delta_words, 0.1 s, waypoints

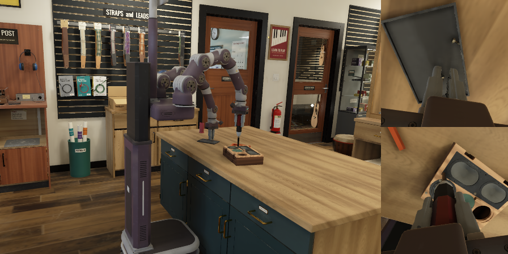R 326 351 1926, 0 100 0, 85 0 -53, 32. L 174 524 2270, 0 100 0, 80 0 60, 11. Base. Camera 554, 1 19 98, 100 -3 0

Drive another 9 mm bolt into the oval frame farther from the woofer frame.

R left 1 down 1 ccw 1 close 32 L right 1 near 1 tipaway 0 B500500500
